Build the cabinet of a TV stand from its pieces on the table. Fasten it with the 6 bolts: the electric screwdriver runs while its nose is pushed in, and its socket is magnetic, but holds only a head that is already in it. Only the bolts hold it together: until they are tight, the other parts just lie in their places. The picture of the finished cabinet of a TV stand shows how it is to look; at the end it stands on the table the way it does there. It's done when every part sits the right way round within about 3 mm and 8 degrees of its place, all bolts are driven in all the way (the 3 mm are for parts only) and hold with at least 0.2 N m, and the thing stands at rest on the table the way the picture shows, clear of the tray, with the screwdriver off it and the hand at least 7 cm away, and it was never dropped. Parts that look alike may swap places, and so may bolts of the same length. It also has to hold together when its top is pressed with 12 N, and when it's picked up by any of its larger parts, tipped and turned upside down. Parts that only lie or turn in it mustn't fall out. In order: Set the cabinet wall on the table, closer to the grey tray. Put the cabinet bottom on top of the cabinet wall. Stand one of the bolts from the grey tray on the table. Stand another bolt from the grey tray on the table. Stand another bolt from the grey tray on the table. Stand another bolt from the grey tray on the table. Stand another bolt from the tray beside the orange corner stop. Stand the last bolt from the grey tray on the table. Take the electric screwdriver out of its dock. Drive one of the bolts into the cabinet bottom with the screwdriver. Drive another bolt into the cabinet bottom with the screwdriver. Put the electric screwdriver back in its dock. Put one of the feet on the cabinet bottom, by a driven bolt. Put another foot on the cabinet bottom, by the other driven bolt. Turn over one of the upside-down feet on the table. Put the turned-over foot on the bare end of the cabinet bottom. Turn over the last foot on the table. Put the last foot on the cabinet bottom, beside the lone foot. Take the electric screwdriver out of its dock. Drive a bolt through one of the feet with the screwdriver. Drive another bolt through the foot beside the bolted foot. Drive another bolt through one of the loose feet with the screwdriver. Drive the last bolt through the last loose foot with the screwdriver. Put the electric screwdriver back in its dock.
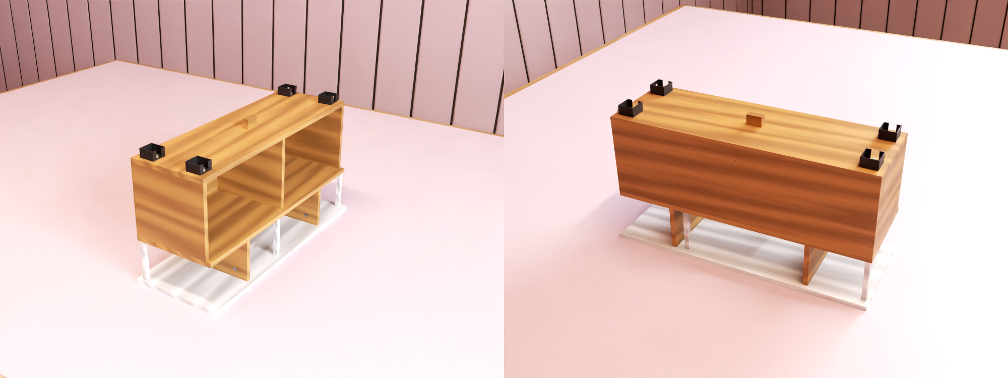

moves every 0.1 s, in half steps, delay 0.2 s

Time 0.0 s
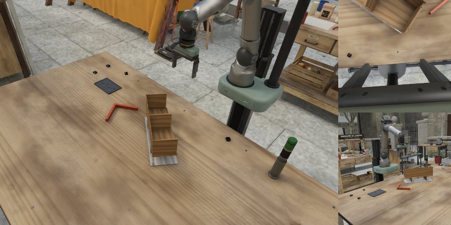C540 R523645496499600499428500569110e594560547

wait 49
R495502493500502500500
R490506482500506500486
R483514467500514500500
R475516454500520500473
R465524438500524500500
R457530423500530500477
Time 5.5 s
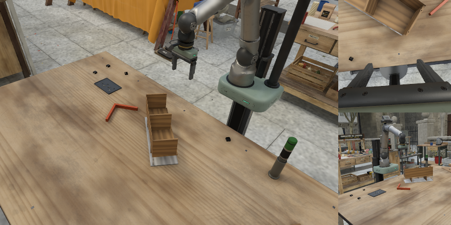C540 R522646494499600499431500572096e590562544

R452532414500534500500
R450532414500536502488
R452532416498536502500
R454532414498534500497
R458528427500530500500
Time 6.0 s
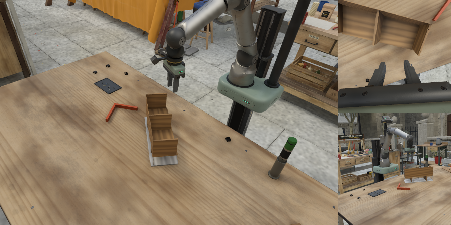C540 R511653474499600500453500588039e575572528

R464522440500524502500
R476514458498516502500
R486510474498512500500
R494504487
hold
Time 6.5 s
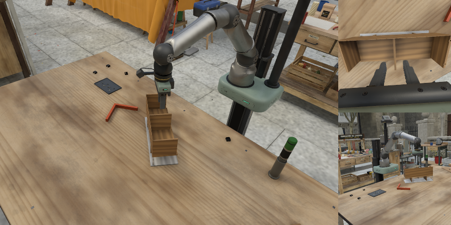C540 R499661453499600500481500598036e564587513

R500500500500500502500
hold
hold
hold
hold
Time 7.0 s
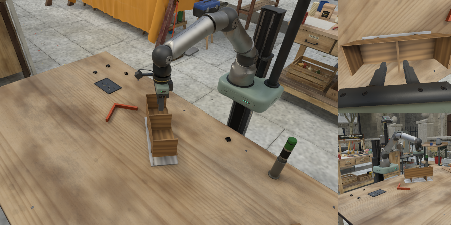C540 R498662451498600500484500599036e564588512

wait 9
R500502500
R500518500
R500556502500500498500e498512484
R499596508e502522472
R498604512e504522470
R498570514500500502500
R499526508
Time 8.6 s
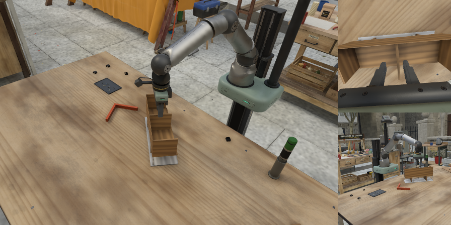C540 R498670452499600500484500599036e564591509

hold
hold
hold
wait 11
R500500500500500500464
hold
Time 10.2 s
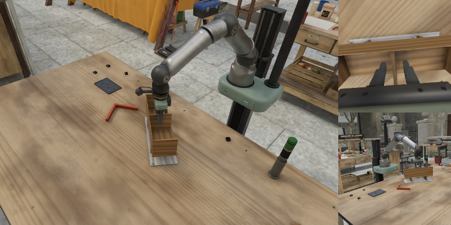C540 R498683454499600500484500599036e564592507

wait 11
R500498500
R500494500
R500486500
R499478504
R500474512500496500500
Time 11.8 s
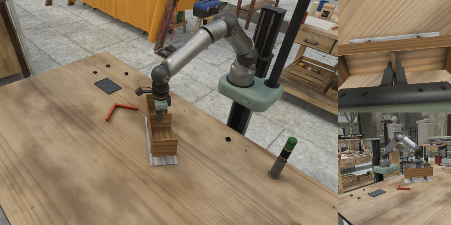C540 R498683454499600500484500599005e564592507

R500468524502490500500
R504468541500484500500
R506470557500480500500
R505474572500474500500
R505480578500470500500
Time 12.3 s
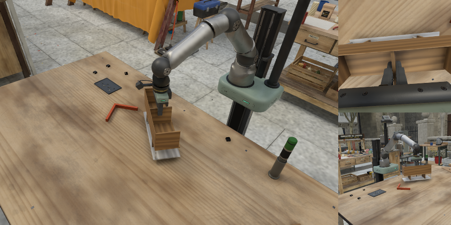C540 R498676459498600500476500597005e566587511

R506486584500468498500
R505492586502468498500
R507498586502470500500
R508504580500470500500
R505512572500474500500
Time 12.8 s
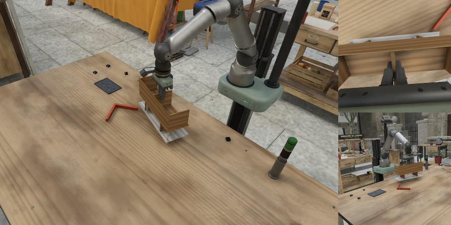C540 R499672481499600500449500586005e569576525

R503520559500478500500
R504526543502484498500
R502526529502490498500
R502522514500496500500
R501516506
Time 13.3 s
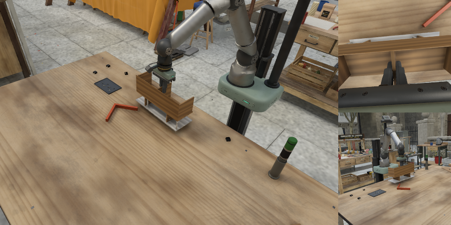C540 R501677499499600499430500571005e570572534

R500512502
R500506500
R500500500
R500498500500498500500
R500498500
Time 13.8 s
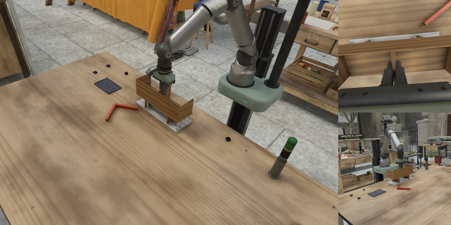C540 R501682501499600499429500570005e569573534

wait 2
R500498500
hold
R500500500
hold
R500500500
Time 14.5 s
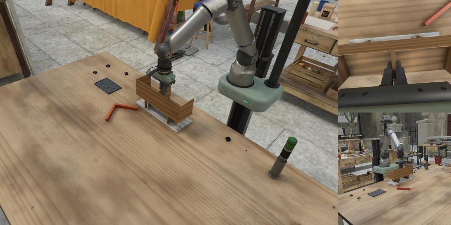C540 R501682501499600499428500569005e569573534

R500500500
R500500500
R502500500
R502500500
R500500500
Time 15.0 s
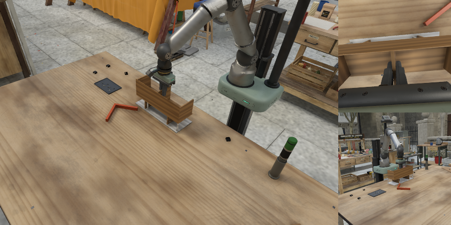C540 R501682501499600499428500569005e568573534

hold
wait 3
R500502500500500500528
hold
hold
hold
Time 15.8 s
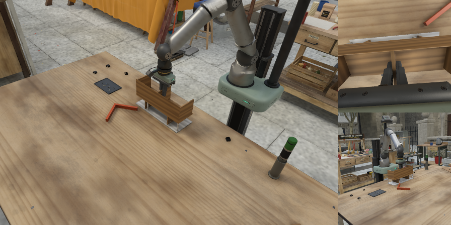C540 R501683501499600499428500570006e568573534

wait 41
R500498500
R500494500
R500488500
R500478500
R500468500
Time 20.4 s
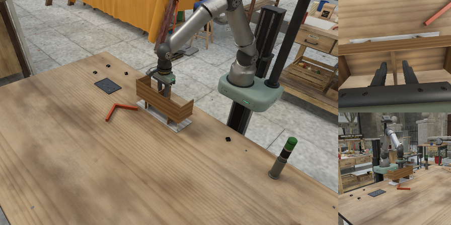C540 R501682501499600499428500570033e568573534

R500460500
R500458500
R500458500
R500466498
R502476500
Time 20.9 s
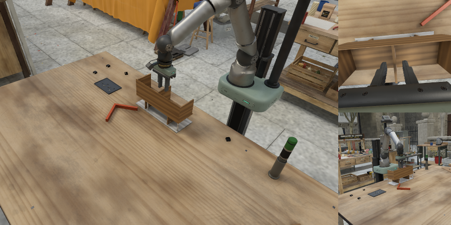C540 R501672501499600499428500570033e572571536

R500486500
hold
hold
R500500500
hold
B500501500
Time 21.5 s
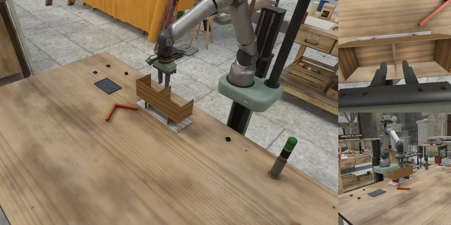C540 R501667501499600499428500570033e574569537

B500506500
B500514500
B500523500
B500532500
B500539500
B500545500
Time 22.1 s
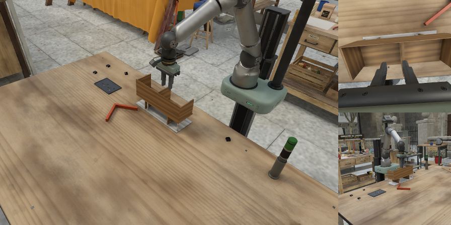C540 R506667496499600499428500570033e578569533

B500551500
B500557500
B500561500
B500564500
B500566500
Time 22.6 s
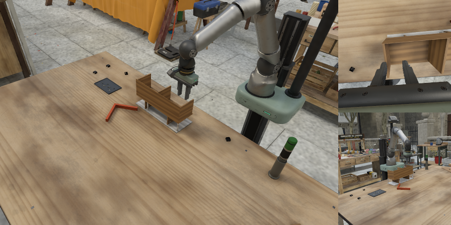C540 R524667479499600499428500570033e597569515

B500568500
B500568500
B500567500
B500565500
B501563500
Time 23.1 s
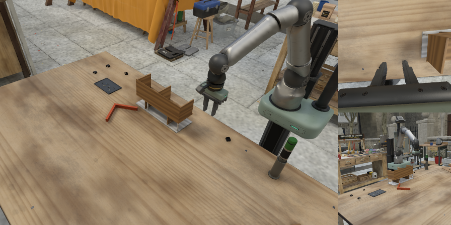C540 R553667450499600499428500569033e624569489

B501559500
B499554499
B499549499
B501543500
B501535500
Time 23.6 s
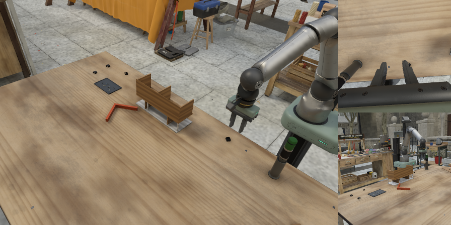C540 R577667427499600499428500570033e648569465

B500528500
B500520500
B500511500
hold
hold
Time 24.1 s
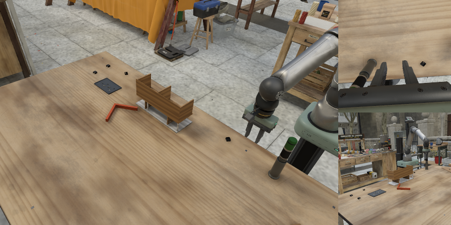C540 R589667415499600499428500570033e661569452

hold
hold
hold
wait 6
R499502492500498500500
R501506482500494500500
